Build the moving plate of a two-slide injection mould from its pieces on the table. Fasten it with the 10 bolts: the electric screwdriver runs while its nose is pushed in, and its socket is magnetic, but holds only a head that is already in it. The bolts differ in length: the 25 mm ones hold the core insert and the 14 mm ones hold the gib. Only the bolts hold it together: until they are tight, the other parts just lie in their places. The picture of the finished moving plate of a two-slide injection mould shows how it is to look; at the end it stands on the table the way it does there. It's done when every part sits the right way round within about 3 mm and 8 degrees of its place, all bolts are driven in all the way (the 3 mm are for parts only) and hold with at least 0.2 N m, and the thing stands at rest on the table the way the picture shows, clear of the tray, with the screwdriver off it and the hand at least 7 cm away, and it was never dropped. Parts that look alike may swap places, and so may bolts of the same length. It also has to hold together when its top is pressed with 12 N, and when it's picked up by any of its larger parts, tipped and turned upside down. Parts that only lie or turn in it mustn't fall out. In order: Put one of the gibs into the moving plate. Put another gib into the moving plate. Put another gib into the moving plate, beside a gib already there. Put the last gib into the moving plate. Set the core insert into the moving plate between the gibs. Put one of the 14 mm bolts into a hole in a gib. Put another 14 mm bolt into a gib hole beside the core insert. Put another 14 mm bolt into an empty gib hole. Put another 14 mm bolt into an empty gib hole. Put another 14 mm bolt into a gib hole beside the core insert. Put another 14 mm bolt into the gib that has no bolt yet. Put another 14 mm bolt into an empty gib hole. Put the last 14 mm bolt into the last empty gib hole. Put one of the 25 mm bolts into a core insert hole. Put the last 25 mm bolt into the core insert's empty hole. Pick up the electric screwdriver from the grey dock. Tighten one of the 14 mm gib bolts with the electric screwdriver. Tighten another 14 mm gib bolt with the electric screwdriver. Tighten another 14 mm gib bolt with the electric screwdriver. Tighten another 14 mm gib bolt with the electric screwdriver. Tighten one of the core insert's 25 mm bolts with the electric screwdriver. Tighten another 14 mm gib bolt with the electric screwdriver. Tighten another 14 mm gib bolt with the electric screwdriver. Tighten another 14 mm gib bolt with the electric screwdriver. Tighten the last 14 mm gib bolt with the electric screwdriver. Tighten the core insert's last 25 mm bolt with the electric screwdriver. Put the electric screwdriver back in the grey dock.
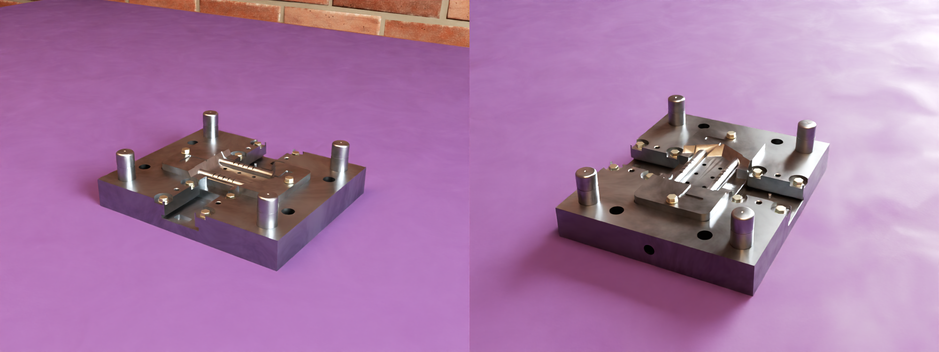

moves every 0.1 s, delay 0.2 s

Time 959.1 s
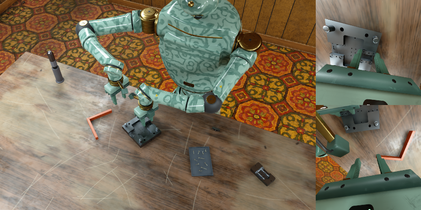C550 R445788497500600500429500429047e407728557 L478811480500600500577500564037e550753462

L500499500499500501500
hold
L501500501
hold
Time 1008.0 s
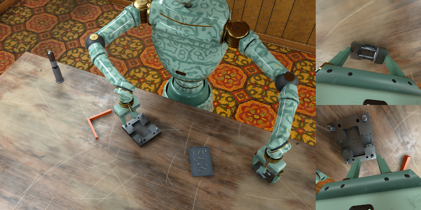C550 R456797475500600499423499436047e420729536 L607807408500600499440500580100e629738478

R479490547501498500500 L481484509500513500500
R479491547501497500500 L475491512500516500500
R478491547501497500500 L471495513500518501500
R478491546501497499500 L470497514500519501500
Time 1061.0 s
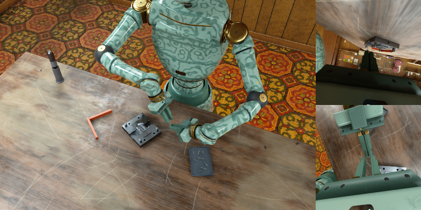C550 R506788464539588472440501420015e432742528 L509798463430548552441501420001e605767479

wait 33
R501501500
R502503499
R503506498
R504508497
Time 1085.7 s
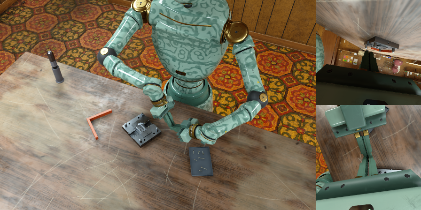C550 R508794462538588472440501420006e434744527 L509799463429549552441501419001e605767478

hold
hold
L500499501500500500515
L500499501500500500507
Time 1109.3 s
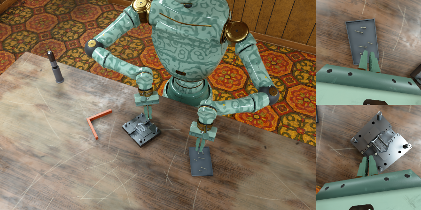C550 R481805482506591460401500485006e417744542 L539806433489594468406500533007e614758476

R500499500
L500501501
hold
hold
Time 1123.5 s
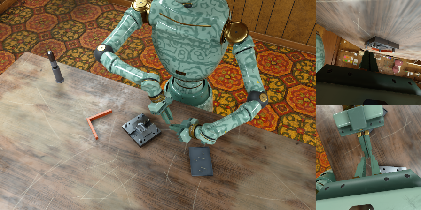C550 R506789464539588471440500420015e431741528 L509799463430549552441500419001e605767478

R504508498
R503505498
R502503499
hold
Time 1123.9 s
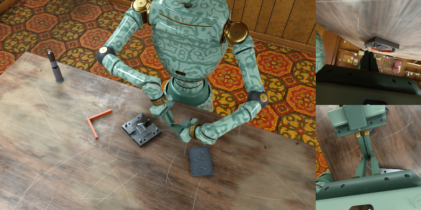C550 R508793463539588471440500420015e433743527 L509799463430549552441500419001e605767478

R500501501
R500500501500500500485
hold
hold
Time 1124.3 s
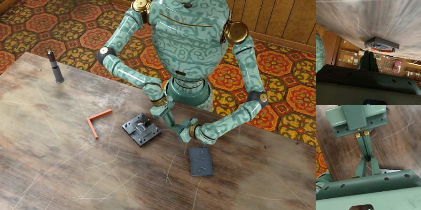C550 R508794463538588471440500420006e434744527 L509799464430549552441500420001e605767478

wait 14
L500499500500499500515
L500499500500499500507
hold
R500500500
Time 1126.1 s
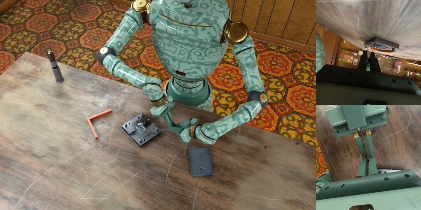C550 R508794463539588471440500420006e434744527 L509799463429549552441500419017e605767478

L501499500
R500499500 L504498499
R499497501 L507495496
R497496501500502500500 L512494490498500497500
R491496502500505500500 L517495484495500491500
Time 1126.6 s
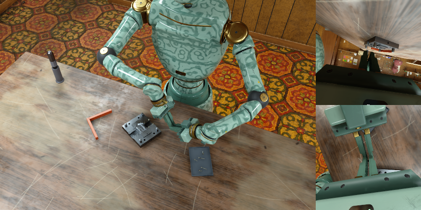C550 R508794463539588471440500420006e434744527 L510798463429549551441501419007e606766478

R479500503501510501500 L521500478490500481500
R467503504502516501500 L522505473485499473500
R457506505502521501500 L524509468480498466500
R452507506501524502500 L526510466477498462500
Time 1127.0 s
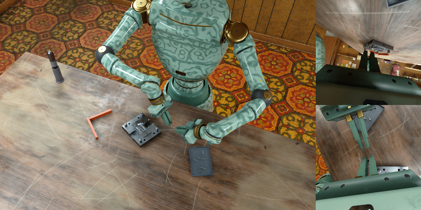C550 R504793463536588469434500425006e431743529 L517797457437561548442503419007e608760475

R450508506500525501500 L527509465475497461500
R450508506500525501500 L528508464475496462500
R451509505499524500500 L528506463474496463500e469482491
R455510505499522500500 L525506466476497466500
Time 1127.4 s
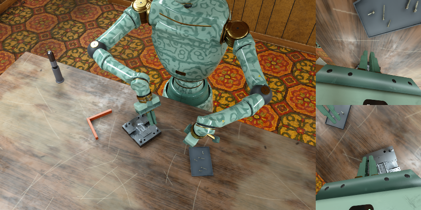C550 R484796465523589460413500451006e421742537 L528800443477595522447507415007e601747468

R466514504499517500500 L518510475481498474500e471487495
R478516503499511500500 L512514484487499483500e478483496
R489513501499505500500 L507514492493499491500
R497509501 L503511498
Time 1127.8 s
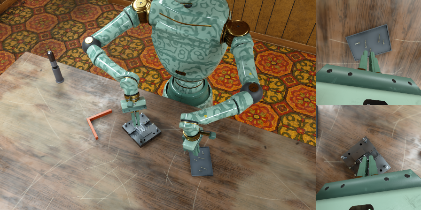C550 R466801467509588454402500480006e414743546 L539803429523597490454502411007e589740465

L500507501
R501501501
hold
hold
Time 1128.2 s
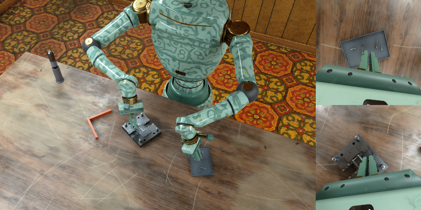C550 R463805468507588453401500484006e413745547 L540807427531594485455501411007e585739464

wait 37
L500500501
R501501500 L500502501
R501502500 L500506500499501501500
R500504500 L501509500
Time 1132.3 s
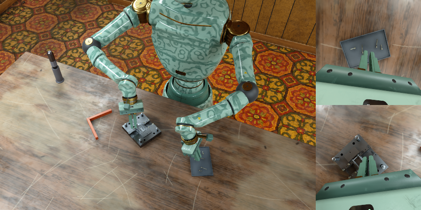C550 R463805468507588453401500484006e413746547 L540808427531594485455501411007e585739465

R500504500 L501510500
R500504500 L500509500
R500503500 L499507500
hold
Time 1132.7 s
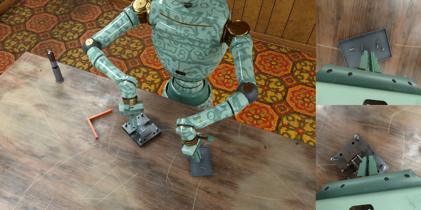C550 R463807468507588453401500484006e414746547 L540811427530594484454500411007e586741465

R501501501 L500501501
hold
L500500500500500500493
R500500500 L500500500
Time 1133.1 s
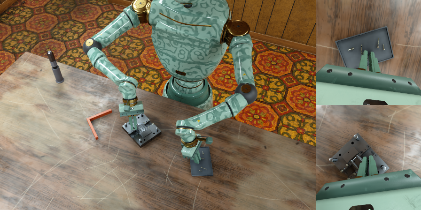C550 R463808468507588453401500484006e414747547 L540813427530594484454500411007e585742465

hold
hold
hold
hold
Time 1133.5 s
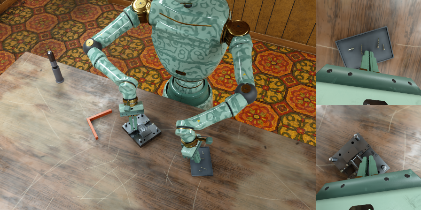C550 R463808468507588453401500484006e414747547 L540813427530594484454500411001e585742465

hold
hold
R500501501
hold
hold
R501500500
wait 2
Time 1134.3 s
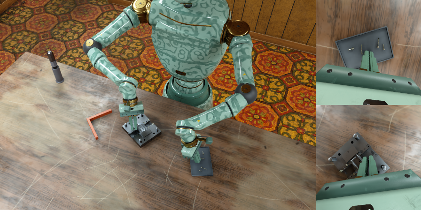C550 R463809468507588453401500484006e414748548 L540813427530594484454500411001e585742465

hold
hold
hold
hold
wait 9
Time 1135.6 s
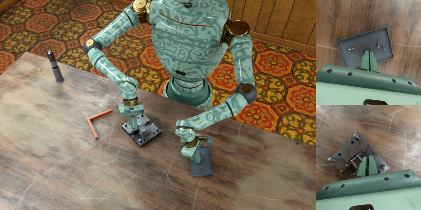C550 R464809468507588453401500484006e414748547 L540813427530594484454500411001e585742465

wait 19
R500500500 L501499501
R500501500 L501496501
R500502501 L500489500
L499479500500500501500
R500501501 L497475504503500504500
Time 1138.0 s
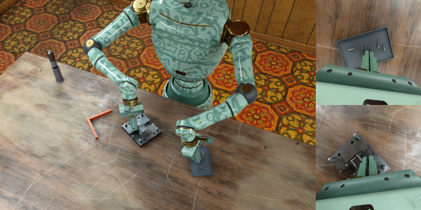C550 R464809468507588453401500484006e414748547 L540813427530594484454500411001e585742465

L493475511508501510500
R500501501500500500515 L486482520515502519500
R500501501500500500505 L480490529521503528500
L476496534525504534500
